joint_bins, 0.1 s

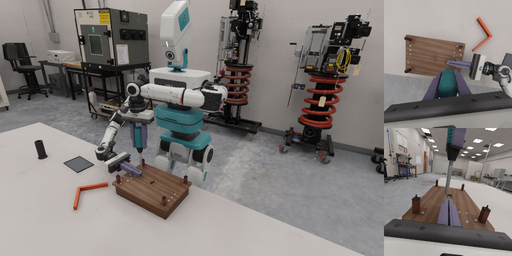R joints 28 27 -49 75 -50 56 -100, 454 32 78, 3 99 -11, 100 -3 1, 2. L joints 98 19 -88 93 -83 94 89, 445 40 231, 0 0 -100, 26 -97 0, 37. Torso joints 359. Base. Camera 1070 628 687, -81 -42 -40, -48 88 4

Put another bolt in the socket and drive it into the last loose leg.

128 128 128 128 128 128 128 6 127 128 127 127 127 127 127 0 128 128 128 128
